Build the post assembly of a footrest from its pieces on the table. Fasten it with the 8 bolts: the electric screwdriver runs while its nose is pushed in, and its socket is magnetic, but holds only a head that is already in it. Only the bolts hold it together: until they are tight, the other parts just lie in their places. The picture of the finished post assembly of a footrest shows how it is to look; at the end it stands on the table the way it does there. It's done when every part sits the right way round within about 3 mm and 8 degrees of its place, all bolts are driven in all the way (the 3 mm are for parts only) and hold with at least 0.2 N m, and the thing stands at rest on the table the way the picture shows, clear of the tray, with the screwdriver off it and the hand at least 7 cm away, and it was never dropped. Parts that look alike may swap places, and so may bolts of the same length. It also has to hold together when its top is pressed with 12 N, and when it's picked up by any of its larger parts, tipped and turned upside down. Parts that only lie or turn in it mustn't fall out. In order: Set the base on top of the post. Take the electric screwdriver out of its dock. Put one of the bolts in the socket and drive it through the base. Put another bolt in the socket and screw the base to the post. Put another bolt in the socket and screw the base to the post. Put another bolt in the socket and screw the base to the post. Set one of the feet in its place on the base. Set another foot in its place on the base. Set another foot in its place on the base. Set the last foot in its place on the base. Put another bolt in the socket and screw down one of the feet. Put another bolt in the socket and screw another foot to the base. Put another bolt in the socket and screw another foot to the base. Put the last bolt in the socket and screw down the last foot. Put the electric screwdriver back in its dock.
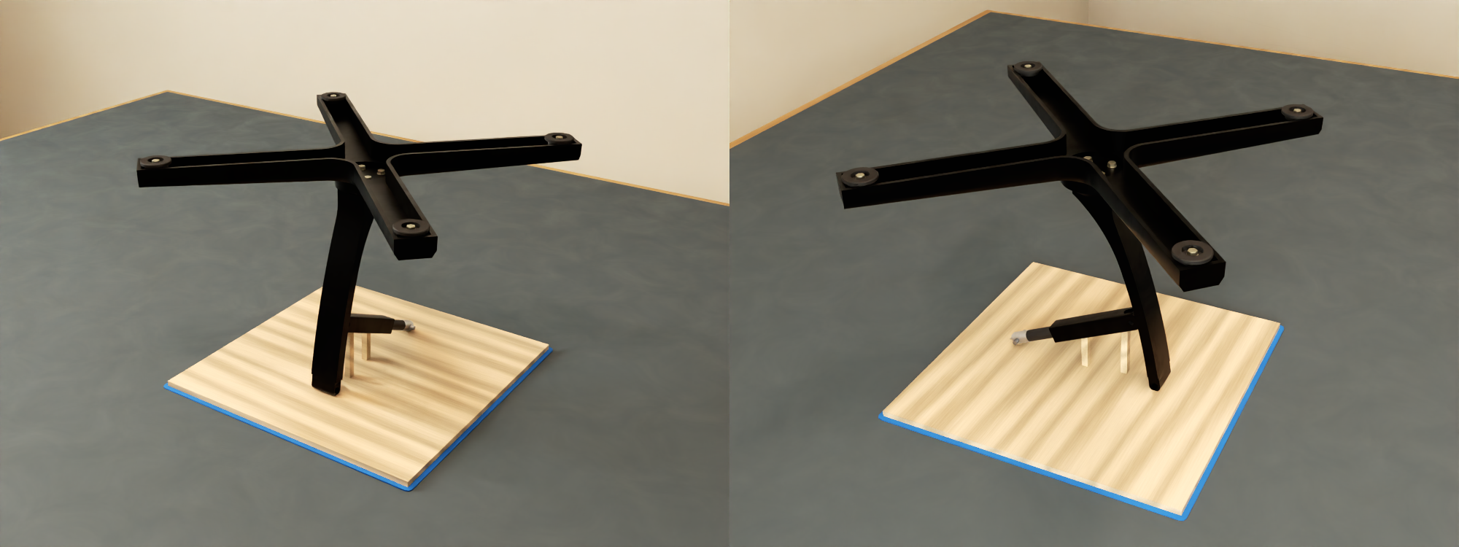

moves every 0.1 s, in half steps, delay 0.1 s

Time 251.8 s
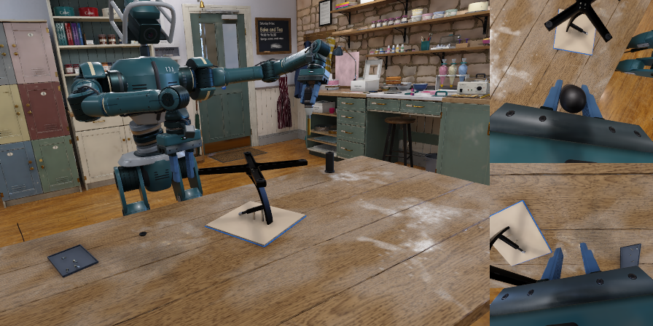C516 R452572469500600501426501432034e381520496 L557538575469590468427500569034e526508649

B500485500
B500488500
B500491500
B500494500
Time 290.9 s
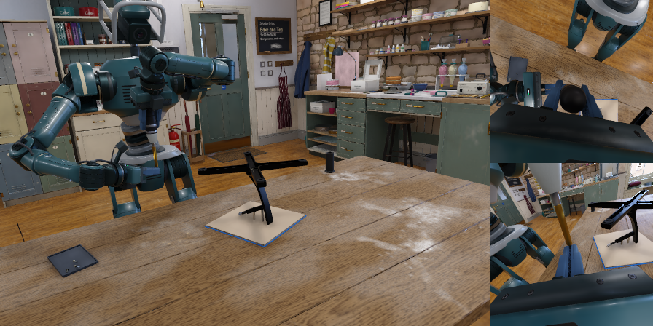C516 R424576509557522579581501442002e330554504 L422541510473590535578499563034e481503552

L500498500499500502500
hold
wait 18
R500500500498500499514
R500500500498500499507
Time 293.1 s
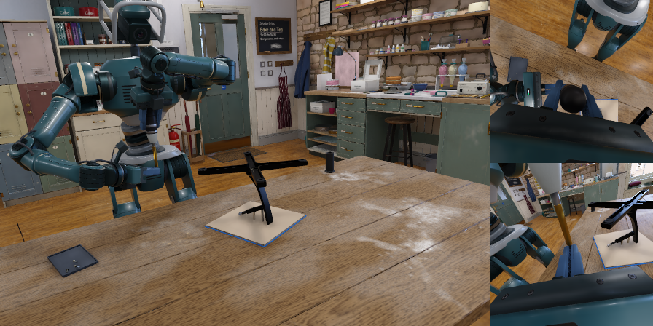C516 R424576509557522579581501442002e330554504 L422541510472590534578500563034e481503553

hold
hold
L502498501
R495502494 L507494500500498500500
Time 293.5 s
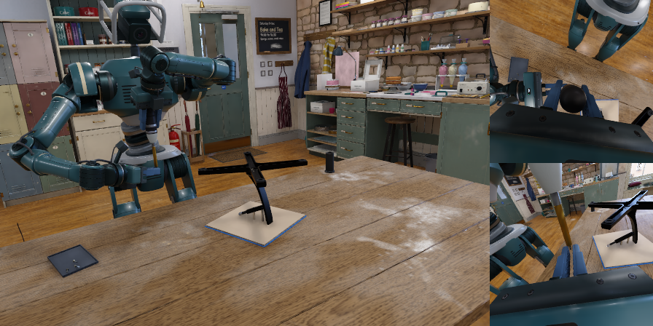C516 R424576509557522579581500442008e329554504 L422541510472590534578500563034e481503553

R487504484499500502500 L518490502500492500500
R475510469492502509500 L539488503500480500500
R465518459483504515500 L560490505500468500500
R463528458472514522500 L579492506500456500500
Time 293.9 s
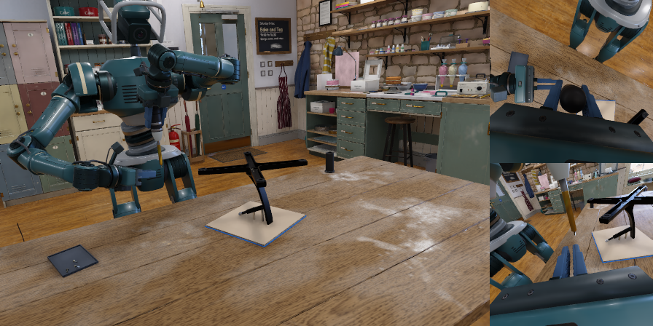C516 R419578503557530577580501440008e327552503 L430539510468590530569500573034e488503557

R466534462465526529500 L589496505500450500500
R471532465468540532500 L594498504500448500500
R477526467474552531500 L591500505501450498500
R480526469480558530500 L577506504503458499500
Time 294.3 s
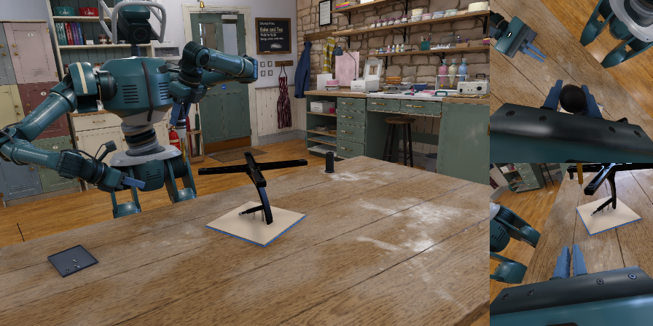C516 R413584496564557551561502421008e313544504 L449539511459590517538500593034e504503570

R479522471482562529500 L558510504500468500500
R477522470487562530500 L534514504500480500500
R476518471490562529500 L513514502
R475520473494562530500 L503512499
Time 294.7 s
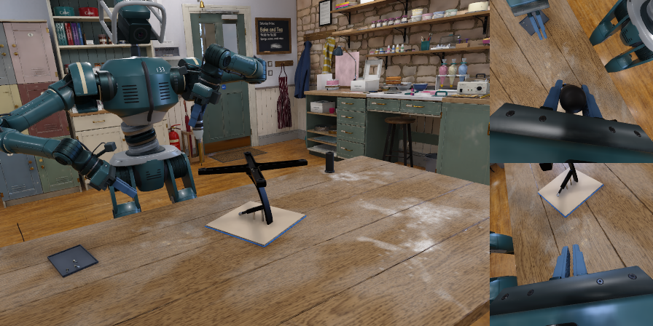C516 R409589490564575515521501402008e304536506 L458542512457590510522499598034e509505576

R472520474498564530500 L500508500500500500500
R472520474502564533500 L500504500
R471520475505564532500 L502502501
R470520477507564532500
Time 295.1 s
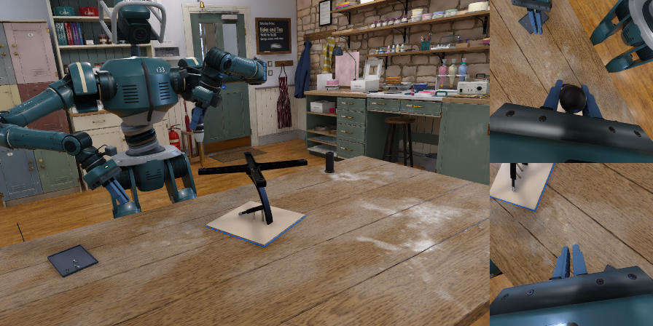C516 R404593485546588490476502403008e305536505 L458544511457590510522500598034e509506576

R468518480513564531500 L500500500
R469518481517564529500
R470518484518562527500
R470518487520562524500
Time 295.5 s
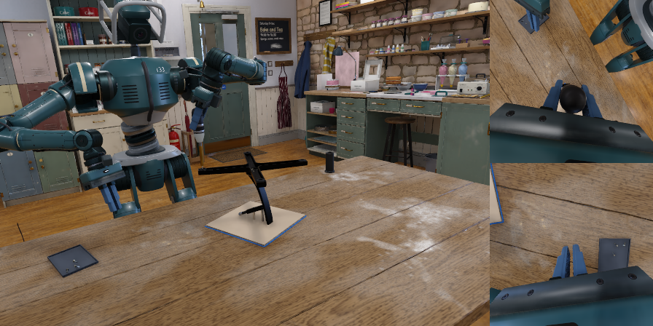C516 R398597481521597485435502424008e312540503 L458544511457590510522499598034e509506576

R470516487523564523500
R472516488524564519500
R474516489523562513500
R474518489517564507500
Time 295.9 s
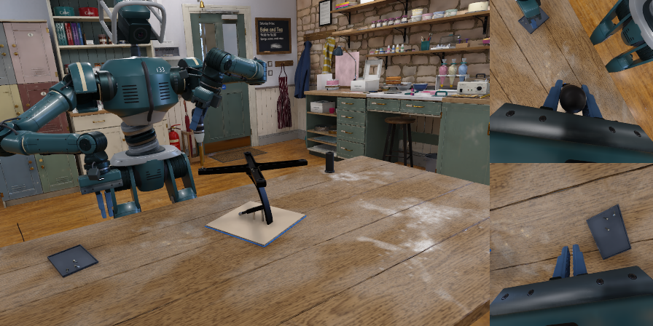C516 R392600478503600496408501461008e317542501 L458544511457590510522499598034e509506576

R475518487511566505500
R476516486506566502500
R477518484502566501500e489500505
R476518481500568500500
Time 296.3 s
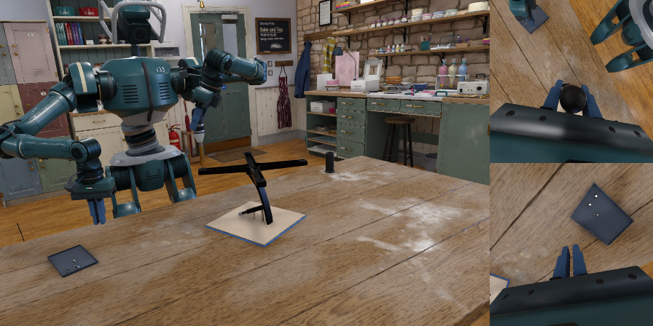C516 R387604474501600501400501508008e316544502 L458544511457590510522499598034e509506576

R475516480500568500500
R475516483500566500500
R475516483499568502500
R478516482500568500500
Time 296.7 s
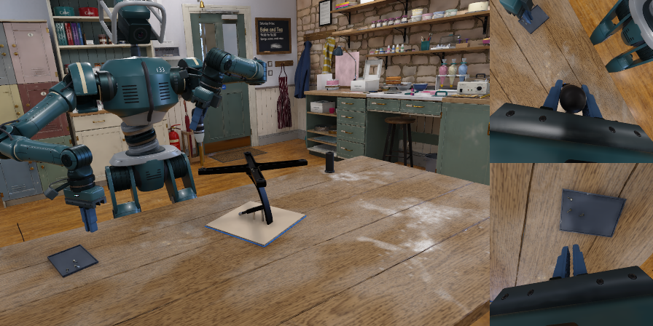C516 R382608470501600500416500554008e314545504 L458544511457590510522499598034e509506576

R480518484500568500500
R481522485500568500500
R484524489500568500500
R484526489500566500500
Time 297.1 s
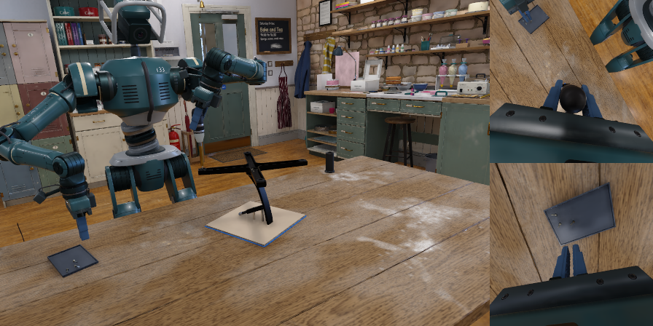C516 R377612467501600500452500588008e313547506 L458544511457590510522499598034e509506576

R485528490499566502500
R487530491500568500500
R488530492500568500500
R488528492500560500500
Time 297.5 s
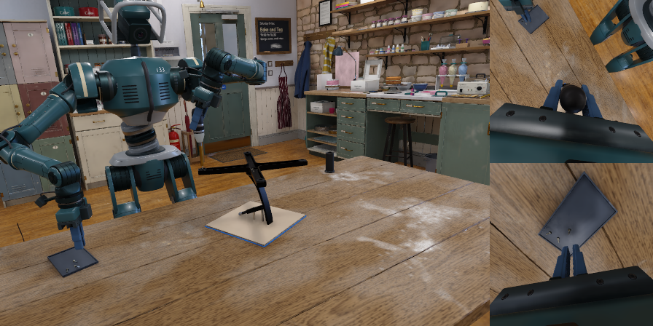C516 R374618465501600500499500600008e313550508 L458544511457590510522499598034e509506576

R491526492498550499500
R493524495500532500500
R497518498499516502500
R498512499
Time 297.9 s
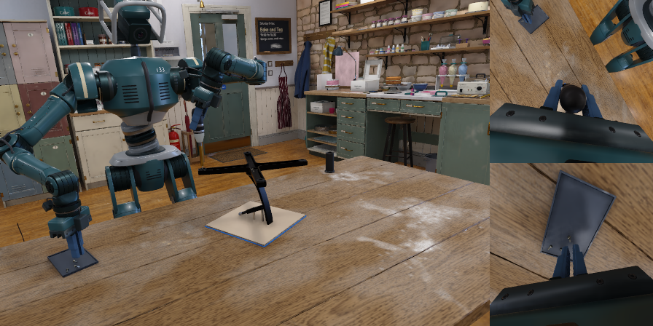C516 R372623463500600499525501597008e314553509 L458544511457590510522499598034e509506576

R500510500500502500500
R500506500
hold
hold
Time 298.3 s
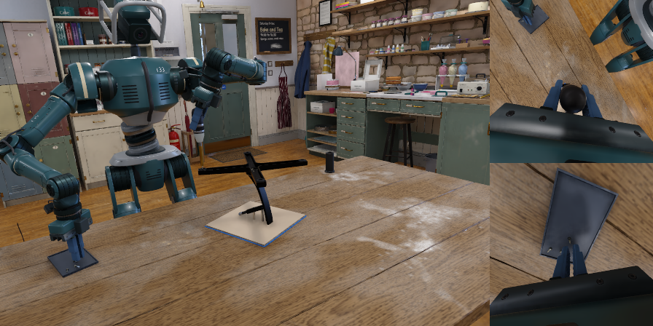C516 R372625463500600499525501597008e315553509 L458544511457590510522499598034e509506576

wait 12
L501498498
L504498498
L504500498
L501504498
L500506500
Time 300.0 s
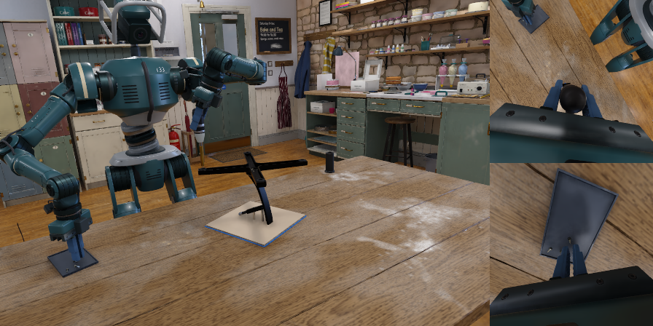C516 R372625463500600499525501597008e315553509 L458544511457590510522499598034e509506576

L500504500
L500504500
L500506500
R500502500
hold
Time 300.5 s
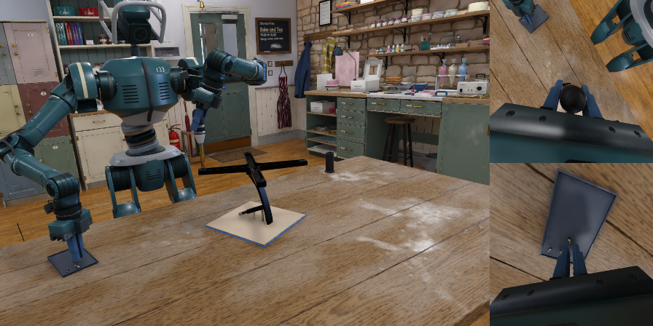C516 R372624463500600499525501597008e315553509 L458545511457590510522500598034e509506576

hold
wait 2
L499502502
L499496502
hold
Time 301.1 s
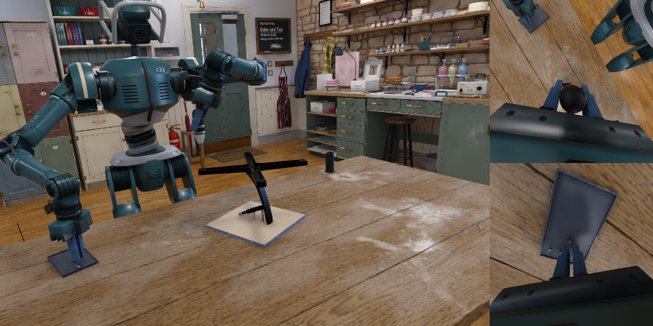C516 R372625463500600499525501597008e315553509 L458544511457590510522500598034e509506576

L500496500
L500498500
L500502500
L500504500
L502504501
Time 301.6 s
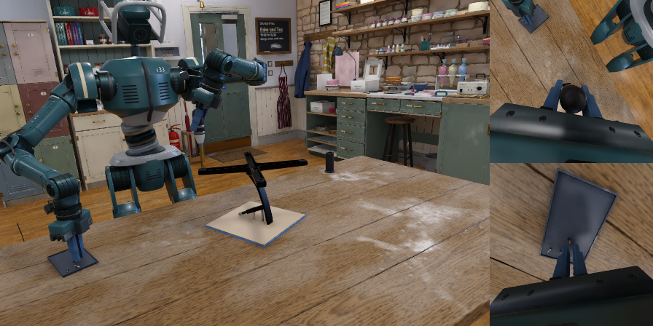C516 R372625463500600499525501597008e315553509 L458545511457590510522499598034e509507576

hold
hold
L500498500
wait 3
L496502499
L493504500
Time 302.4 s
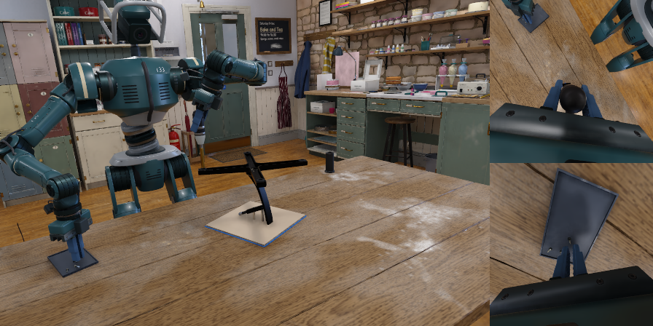C516 R372625463500600499525501597008e315553509 L458545511457590510522499598034e509507576

L494506501
L497504501
hold
hold
